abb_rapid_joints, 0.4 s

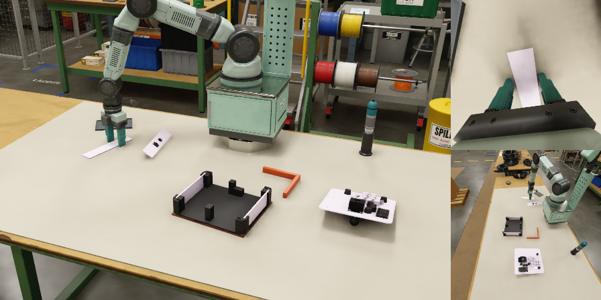R joints 63 60 -4 102 10 18 -57, 191 -462 12, 0 0 -100, 31 95 0, 54. Camera 1645 509 829, -84 -31 -45, -34 94 0
MoveAbsJ [63.5,59.9,-3.5,102.1,9.8,18.2,-56.7], vmax, fine, tool0;
g_MoveTo 53.9;

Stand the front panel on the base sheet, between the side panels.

g_MoveTo 16.8;
